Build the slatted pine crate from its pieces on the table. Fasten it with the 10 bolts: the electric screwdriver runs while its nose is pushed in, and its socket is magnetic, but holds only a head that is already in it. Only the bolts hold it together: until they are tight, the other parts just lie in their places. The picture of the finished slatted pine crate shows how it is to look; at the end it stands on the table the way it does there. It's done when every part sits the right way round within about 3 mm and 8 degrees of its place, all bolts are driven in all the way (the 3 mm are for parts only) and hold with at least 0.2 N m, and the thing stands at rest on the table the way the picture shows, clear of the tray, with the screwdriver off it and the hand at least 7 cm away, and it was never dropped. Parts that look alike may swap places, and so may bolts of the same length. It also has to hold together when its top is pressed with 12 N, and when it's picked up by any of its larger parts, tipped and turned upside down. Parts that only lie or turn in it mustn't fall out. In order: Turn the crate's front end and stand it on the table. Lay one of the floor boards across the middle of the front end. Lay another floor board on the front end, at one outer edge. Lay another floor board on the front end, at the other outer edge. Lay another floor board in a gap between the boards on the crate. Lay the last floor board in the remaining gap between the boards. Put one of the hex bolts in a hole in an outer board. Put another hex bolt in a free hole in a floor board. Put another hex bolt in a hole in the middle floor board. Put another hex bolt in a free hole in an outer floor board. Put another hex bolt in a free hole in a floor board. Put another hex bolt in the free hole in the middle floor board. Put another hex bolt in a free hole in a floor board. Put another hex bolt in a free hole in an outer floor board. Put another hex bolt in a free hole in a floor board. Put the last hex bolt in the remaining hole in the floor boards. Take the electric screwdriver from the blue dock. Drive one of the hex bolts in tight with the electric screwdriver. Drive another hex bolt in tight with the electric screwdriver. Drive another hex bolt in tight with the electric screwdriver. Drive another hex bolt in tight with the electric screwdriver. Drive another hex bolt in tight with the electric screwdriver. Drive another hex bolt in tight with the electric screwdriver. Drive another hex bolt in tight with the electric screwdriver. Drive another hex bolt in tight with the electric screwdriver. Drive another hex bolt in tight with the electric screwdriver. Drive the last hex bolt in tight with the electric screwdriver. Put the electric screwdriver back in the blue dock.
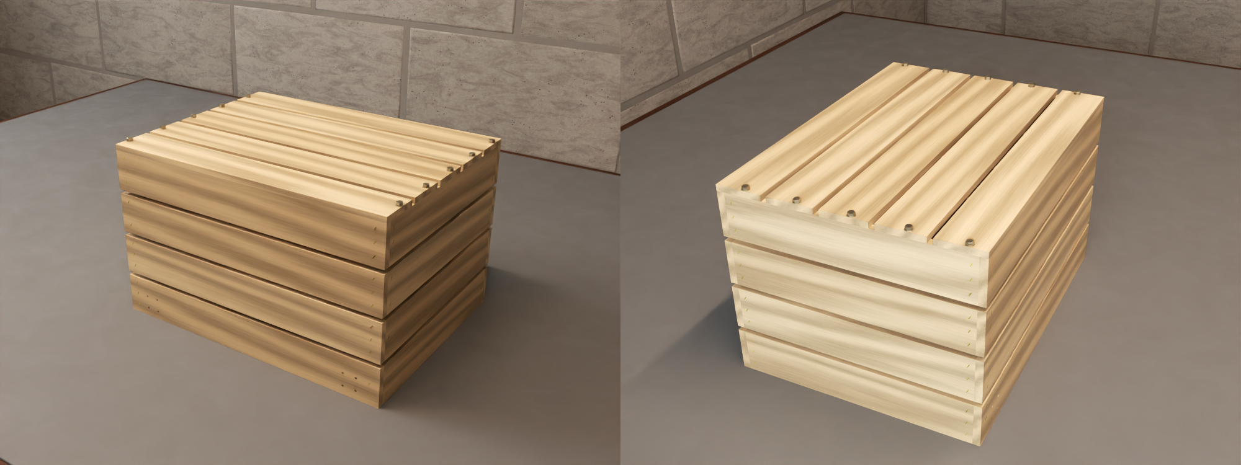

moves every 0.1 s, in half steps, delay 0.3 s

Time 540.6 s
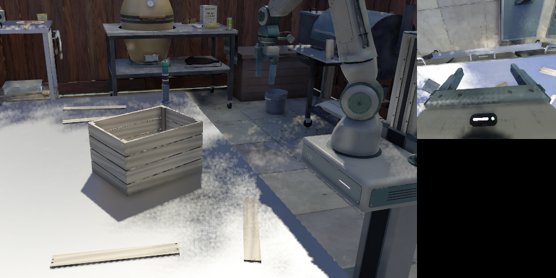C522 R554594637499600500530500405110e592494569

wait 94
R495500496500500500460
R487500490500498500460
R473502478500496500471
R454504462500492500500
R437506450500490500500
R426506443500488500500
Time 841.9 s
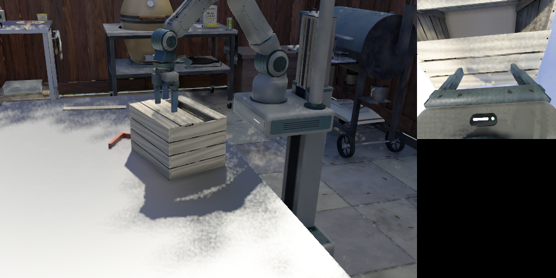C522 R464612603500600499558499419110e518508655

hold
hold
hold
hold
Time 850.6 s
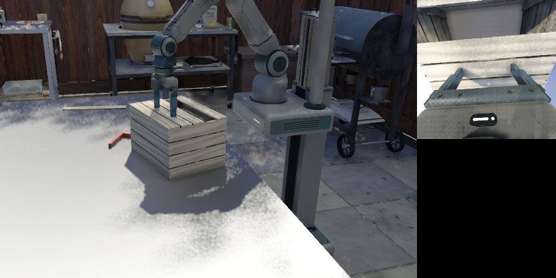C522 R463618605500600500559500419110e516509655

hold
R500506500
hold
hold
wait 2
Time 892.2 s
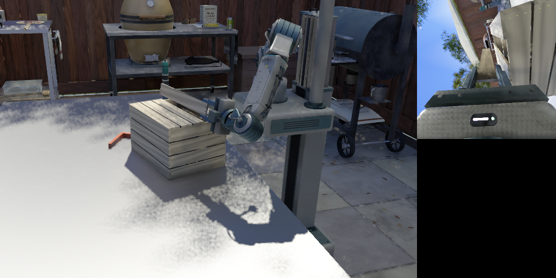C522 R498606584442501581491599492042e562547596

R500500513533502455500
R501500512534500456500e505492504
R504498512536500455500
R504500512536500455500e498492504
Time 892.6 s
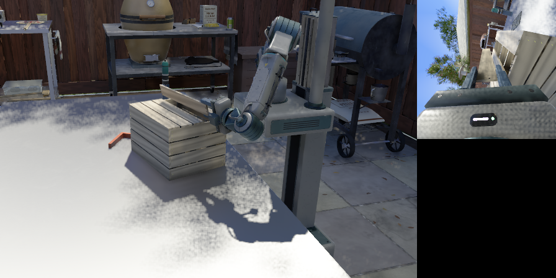C522 R499606587442501581526595517042e561545597

R500500510535500453500
R501502512535500453500e502496503
R503504510533500455500
R503504510534500456500e497496502
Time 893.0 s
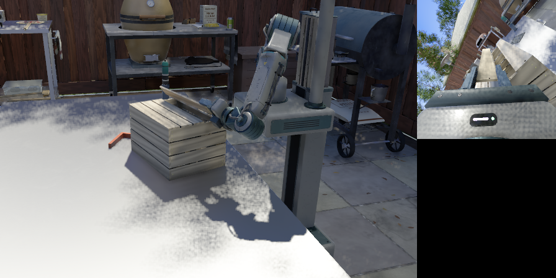C522 R499606589442501581556573539042e561544598

R501504512533500457500
R501506512529500463500
R502508509524500469500
R499510506519500475500
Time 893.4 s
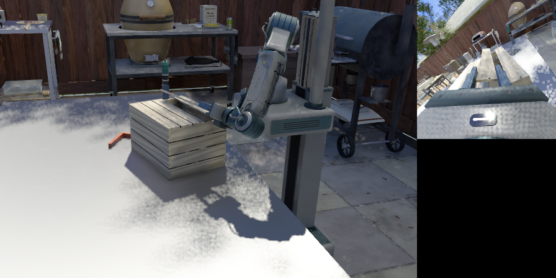C522 R500606592442501581576538553042e560542598

R501514504515500481500e504510495
R501520504512502486500e514516492
R500522503506500491500
R498518501502500496500
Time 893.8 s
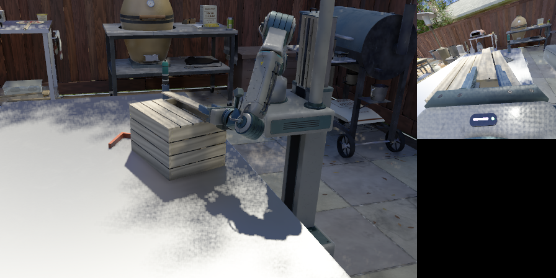C522 R500608593442501582581508558042e557542599

R498512501
R500506500
R500504500
hold
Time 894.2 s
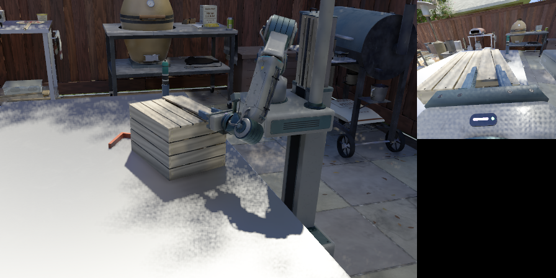C522 R500612594442502582582499558042e559545597

hold
hold
hold
hold
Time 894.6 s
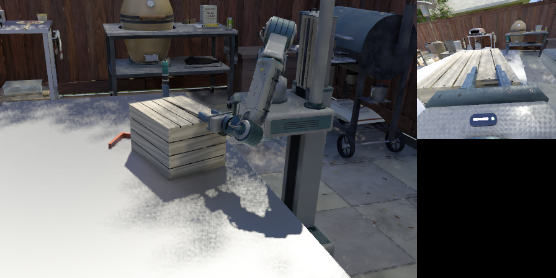C522 R500614594443501582582499557042e558546597

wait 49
R500502500
R499504498503502500500
R499506498
R499504498
hold
hold
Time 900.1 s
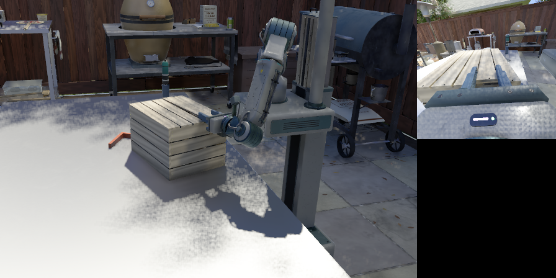C522 R500614594443501582582498557042e558547596

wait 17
R500500500500500500514
R500500500500500500510
hold
hold
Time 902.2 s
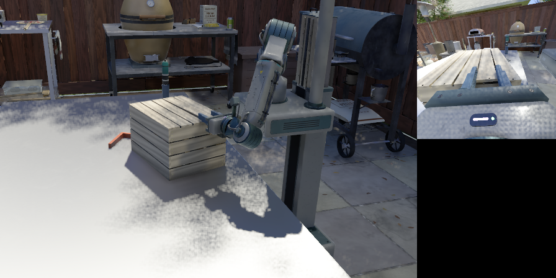C522 R500615594443500582582498557042e558547596

hold
R500492503497500500500
R500482503497502500540
R496478508492508499540
R494484515482516496540
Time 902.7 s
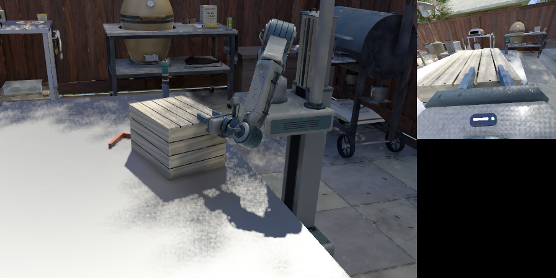C522 R500615593443500582582498557052e558547596

R493488523472526493522
R492492529466534491500
R490496530460538490500
R487496530457538490500
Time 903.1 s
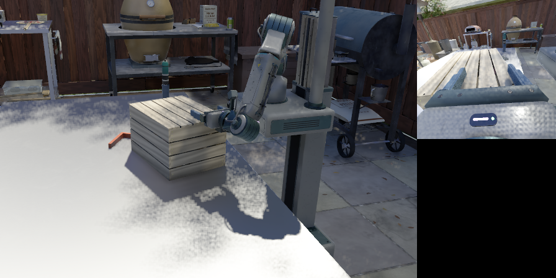C522 R499611595448507585586501552097e556543599

R489496528456538491500e463450543
R488498527457540493500
R488500524456540496500
R487500525456540501500
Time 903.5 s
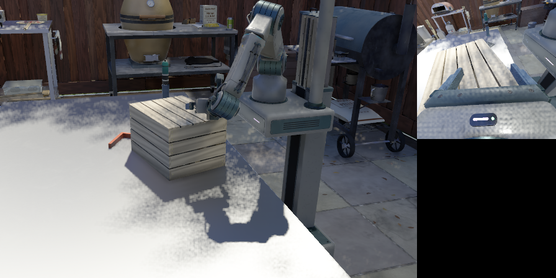C522 R497610601473535590596507526110e547533606

R487500525456540506500
R484502522458538507500
R481504522457538510500
R481504522457538513500
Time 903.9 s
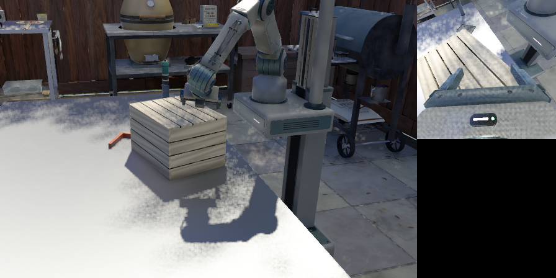C522 R495610606499563577599509494110e540522617

R481502525458540514500
R480502523459540516500
R477504520462536516500
R481504517465532517500
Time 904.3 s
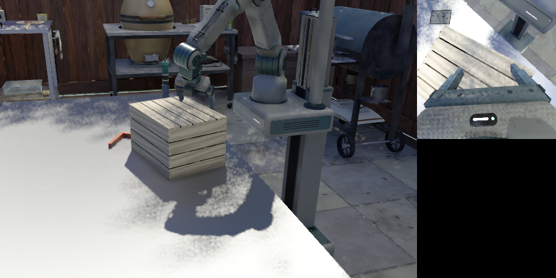C522 R491610611512585552592510462110e537512630

R484502515471528515500
R487502513477524513500
R487502510483520511500
R490502507486516508500
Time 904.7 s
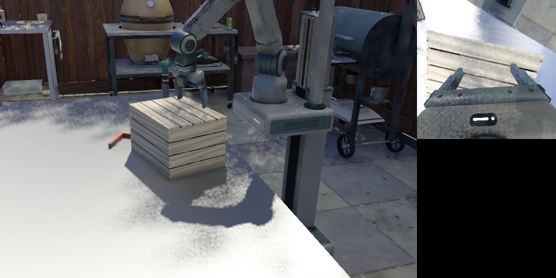C522 R487611615511597523577506436110e539503643

R492500506488512507500
R495500506490508507500
R495500504494508505500
R497500502495506504500
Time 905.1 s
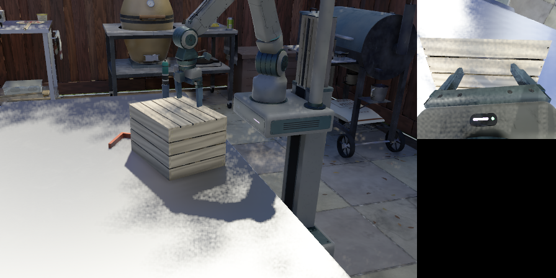C522 R484611617505600508565502424110e540500650

R497500502495504504500
R497500502497504502500
R497500502497504500500
R496500501497502500500
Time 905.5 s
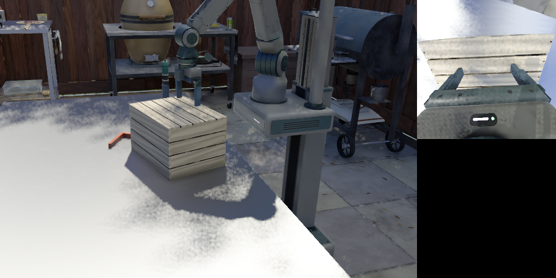C522 R483611618501600502561501420110e542498653

hold
R498500501498500501500
hold
hold
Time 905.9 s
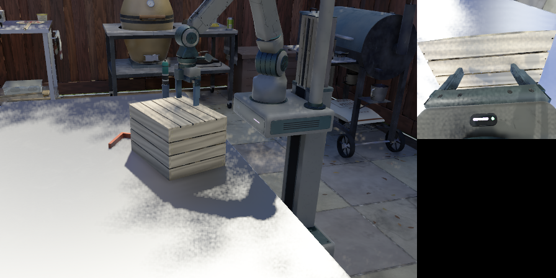C522 R482612619501600500559500419110e542498654

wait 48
R500498500
R500488500
R500478503500500500460
R498470511500500500460
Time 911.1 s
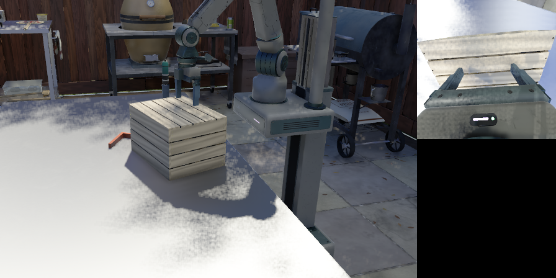C522 R482612619500600499559499419110e542498654

R494468522500498500460
R483480543500496500460
R473498566500494500460
R466510584500490500477
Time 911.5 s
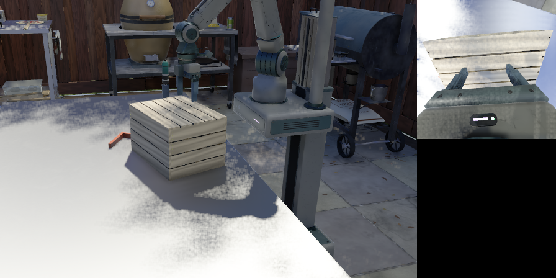C522 R482607620500600499559499419074e543497656

R465510592500490500500
R464510595500490500500e484498515
R463510596501488502500
R463514596503488500500
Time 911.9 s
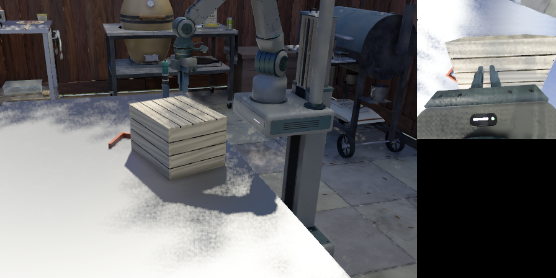C522 R477606633500600499563499422013e542495662

R465516599502490499500
R466522597500490500500
R466530594500490500500
R466538591501488502500
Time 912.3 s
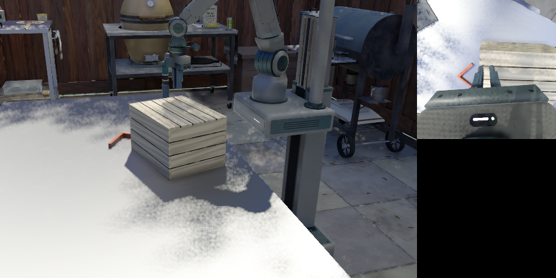C522 R469608654499600499569500427013e538496665

R467544588501488502500
R468550587500490500500
R470556586500490500500
R471564580501488502500
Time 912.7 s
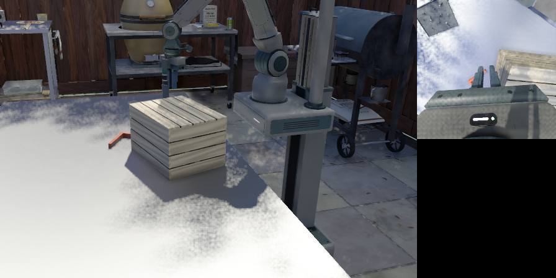C522 R462615675499600499575500433013e529498669

R471568575501488502500
R473572571500490500500e430546531
R475574569500490500500
R478574570501490502500
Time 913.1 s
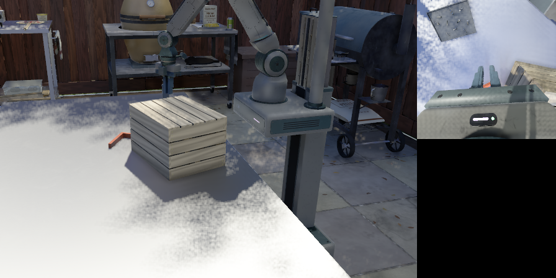C522 R456627693499600499580500440013e515505674

R478570567501490502500
R480562556501492502500
R483552541500494500500
R493538523500496500500
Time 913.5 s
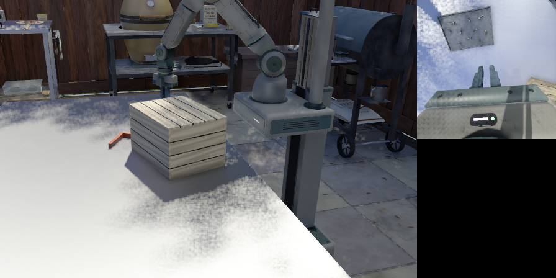C522 R451643709499600500584500446013e500515683

R496528511
R498518504
R498512501
R500508500
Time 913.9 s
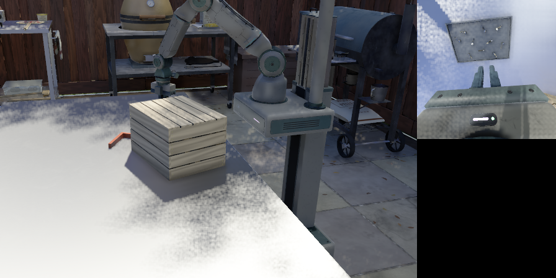C522 R448654718500600500587500450013e492524691

hold
hold
hold
hold
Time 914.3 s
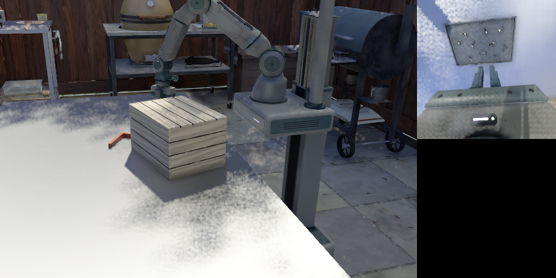C522 R447658719499600500587500451013e491526692

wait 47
R498500501500498500500
R495502504500494500500
R493504508500488500500
R490504513500478500500
R485504517498472501500
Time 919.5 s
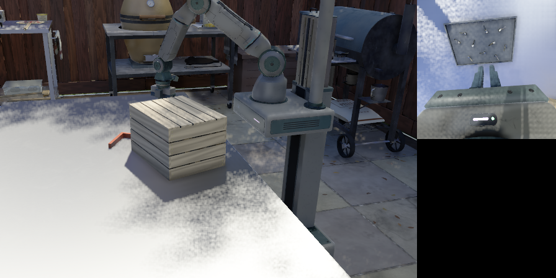C522 R447658719499600500587501451013e491527692

R484504515498472501500
R487504515500476500500
R488504511500480500500
R492504509500486500500
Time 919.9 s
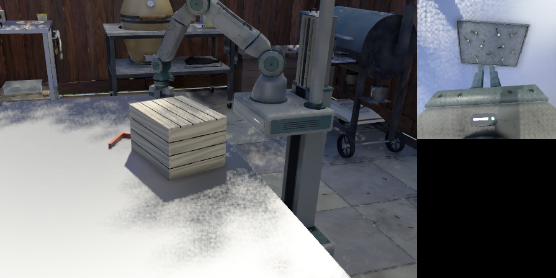C522 R445659722499600499594501467013e490528696

R493502508500488500500
R494500505501490502500
R495502504501492502500
R498502504500494500500
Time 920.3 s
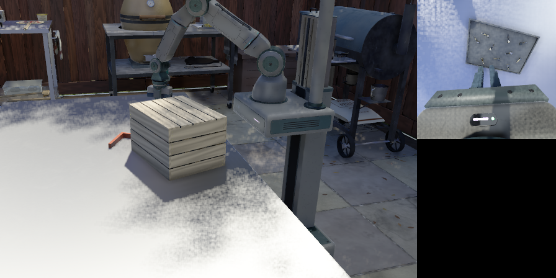C522 R443659724499600499598501480013e489530699

R500500503500496500500e498502497
R498500501500496500500
hold
hold
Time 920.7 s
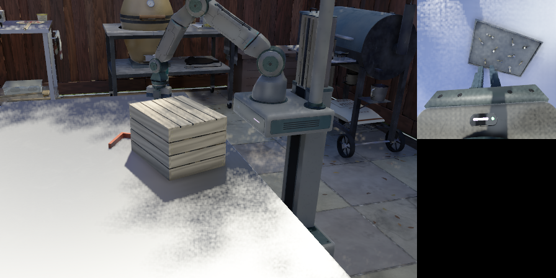C522 R442660725499600500599501485013e489530700

hold
hold
hold
hold
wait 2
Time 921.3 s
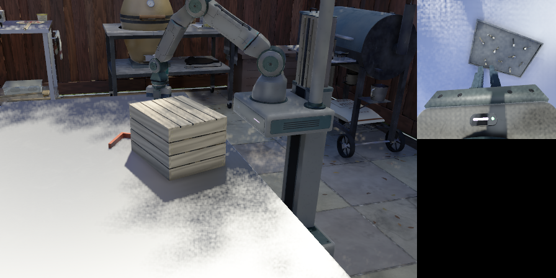C522 R441660725499600500599501487013e489531700

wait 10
R500500503
R500502510500498500500
R501506517
R503508523
R502510526500498500500
R502514519
R500516510
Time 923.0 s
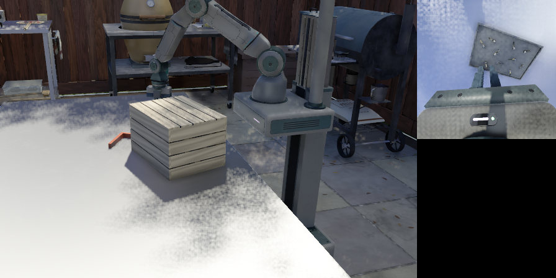C522 R442660727499600500599501488013e489531701

R500512503
R501508502
R500506500
hold
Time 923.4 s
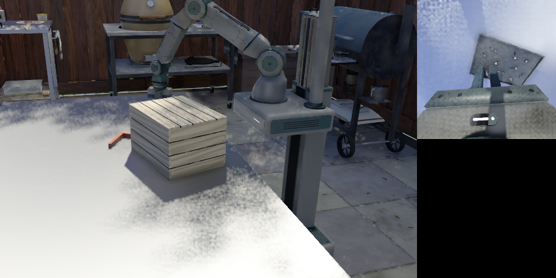C522 R442663731499600500599501488013e488534704

hold
hold
hold
hold
hold
